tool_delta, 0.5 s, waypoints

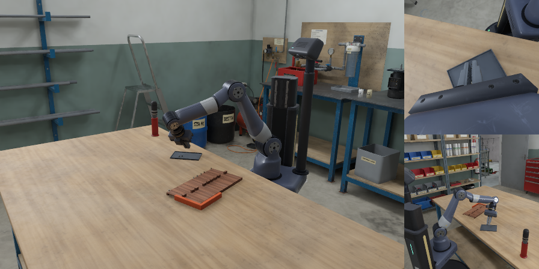R -75 606 1740, 29 76 58, 92 -6 -39, 6. Base. Camera 660, 0 30 95, 100 0 0

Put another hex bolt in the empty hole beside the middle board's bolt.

R436543419491461443498
